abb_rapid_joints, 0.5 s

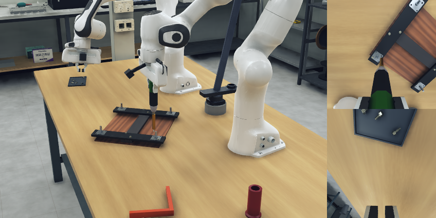R joints -58 16 30 140 29 29 -142, 503 -554 109, 18 31 -93, -98 7 -17, 9. L joints 21 -25 10 160 6 43 26, 375 180 234, 2 0 -100, 0 -100 0, 30. Camera 908 1616 789, -34 -86 -39, -93 38 -1
T_ROB_R: MoveAbsJ [-58.0,15.8,30.4,139.7,28.7,29.0,-141.7], vmax, fine, tool0;
T_ROB_R: g_MoveTo 9.4;
T_ROB_L: MoveAbsJ [20.6,-25.0,10.0,160.2,5.5,43.5,25.8], vmax, fine, tool0;
T_ROB_L: g_MoveTo 29.6;

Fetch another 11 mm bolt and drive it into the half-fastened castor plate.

T_ROB_R: MoveAbsJ [-56.8,21.1,23.9,133.3,4.4,27.7,-162.3], vmax, fine, tool0;
T_ROB_R: g_MoveTo 9.7;
T_ROB_L: MoveAbsJ [20.6,-25.1,10.0,160.1,5.5,43.7,25.9], vmax, fine, tool0;
T_ROB_L: g_MoveTo 0.2;
